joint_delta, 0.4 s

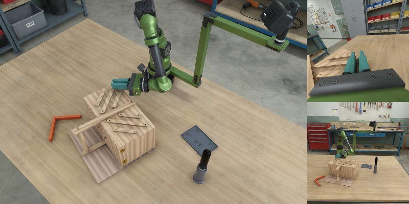R joints -7 23 37 139 -126 125 -63, 313 -9 957, 50 -86 -12, -86 -50 0, 13. Camera 813 622 1745, -50 -41 -76, -63 77 0

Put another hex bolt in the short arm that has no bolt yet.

R521486525498502503480500
